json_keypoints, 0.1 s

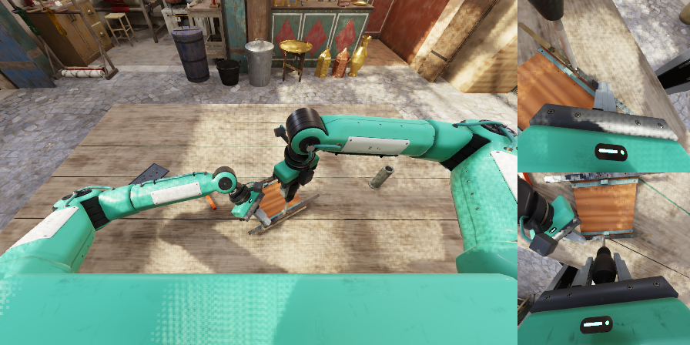R 412 -92 203, -1 0 -100, 59 -81 -1, 38. L 376 -27 53, -35 -63 -70, -87 49 -1, 0. Base. Head 0 52. Camera 128 0 646, 61 0 -79, 0 -100 0
{"right": {"points": [413.7, -92.7, 322.9, 395.5, -68.8, 203.2, 429.3, -115.4, 202.6]}, "left": {"points": [418.2, 48.6, 136.6, 367.6, -21.6, 52.9, 384.9, -31.5, 53.0]}, "base": [0.0, 0.0, 0.000], "head": [0.000, 0.908]}

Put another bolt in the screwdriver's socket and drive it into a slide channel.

{"right": {"points": [414.3, -90.9, 322.2, 399.4, -71.5, 202.3, 427.5, -110.3, 202.1]}, "left": {"points": [417.5, 47.8, 129.3, 366.7, -21.3, 44.7, 384.1, -31.1, 44.7]}, "base": [0.0, 0.2, 0.000], "head": [0.002, 0.908]}
